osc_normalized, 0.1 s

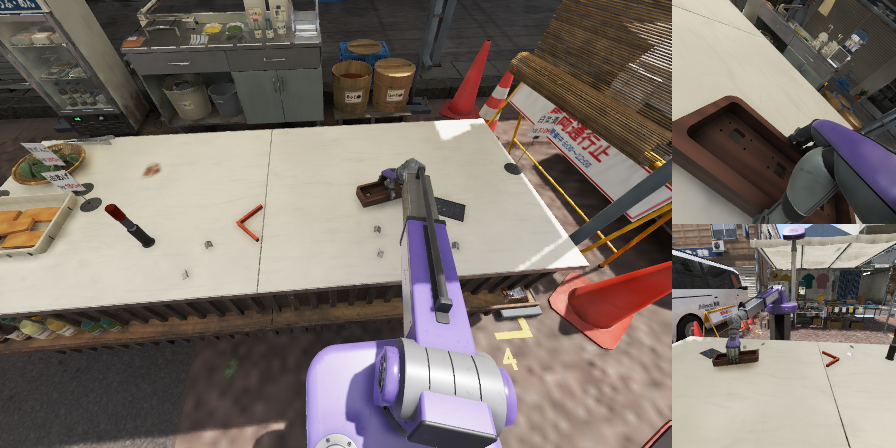R 812 -127 811, 0 2 -100, 96 27 0, 93, tips 15 -8 122, 21 104 119, 4 101 123, -12 105 120, -28 94 102. Base. Head -5 54. Camera 30 164 1653, 58 -5 -81, -9 -100 0

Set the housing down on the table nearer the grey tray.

[0.001, -0.003, -0.013, 0.000, 0.000, 0.000, -0.73, 0.000, 0.000, 0.000, 0.000, 0.000, 0.000, 0.000, 0.000, 0.000, 0.000, 0.000, 0.000, 0.000, 0.000, 0.000, 0.000, 0.000, 0.000, 0.000, 0.000]
